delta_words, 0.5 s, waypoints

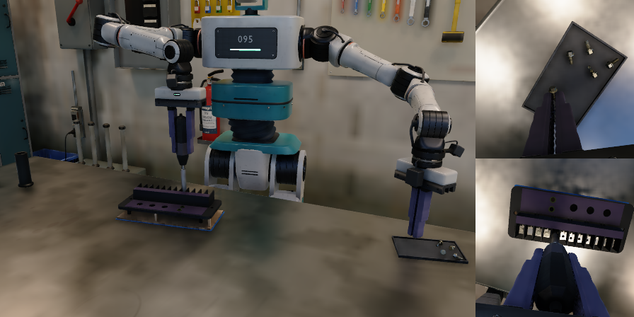R -152 306 1090, 0 100 -1, -97 0 25, 33. L 425 454 886, -3 100 -2, 48 0 -88, 4. Base. Camera 495, 0 29 96, 100 0 0

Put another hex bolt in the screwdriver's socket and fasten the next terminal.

R down 4 away 1 tipaway 0 close 33 L left 74 up 11 away 30 tipnear 6 cw 34 tipleft 7 close 3 B500500500
